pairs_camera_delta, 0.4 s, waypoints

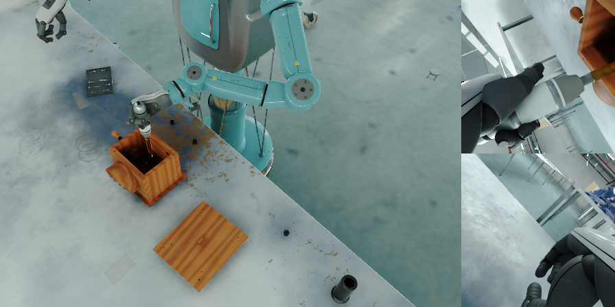R -570 -366 1261, -12 70 70, -59 52 -62, 3, tips 18 34 107, 18 60 108, 6 43 74. L -251 -47 1015, -30 92 -24, 95 28 -12, 0, tips 64 -96 78, 21 -30 75, 4 -29 62. Base. Camera 1042, 1 -59 -80

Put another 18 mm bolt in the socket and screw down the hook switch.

R: position x=+0 y=+0 z=+0 grip=-1 thumb thumb_x=+0 thumb_y=+0 thumb_z=+0 index index_x=+0 index_y=+0 index_z=+0 middle middle_x=+0 middle_y=+0 middle_z=+0 | L: position x=+0 y=+6 z=+8 rotation rx=+0.3 ry=+0.1 rz=-0.1 thumb thumb_x=+0 thumb_y=+1 thumb_z=+1 index index_x=+1 index_y=-1 index_z=-8 middle middle_x=+0 middle_y=-5 middle_z=-4
